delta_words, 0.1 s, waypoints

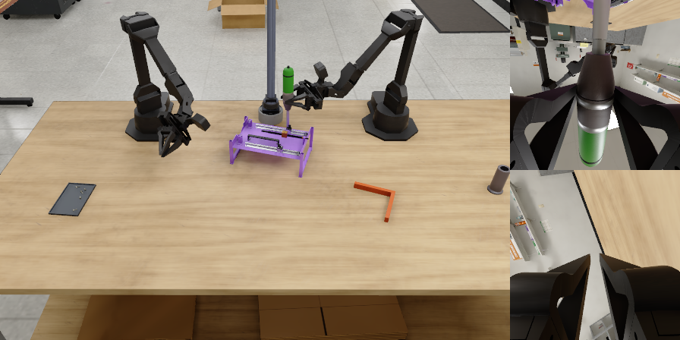R -286 792 1068, -27 39 -88, 31 90 30, 11. L 100 746 1312, -95 -3 -32, 32 -1 -95, 36. Camera 956, -1 63 78, 100 1 0

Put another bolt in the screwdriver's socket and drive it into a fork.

R left 33 down 7 near 11 tipnear 1 cw 12 tipright 10 L right 0 close 10
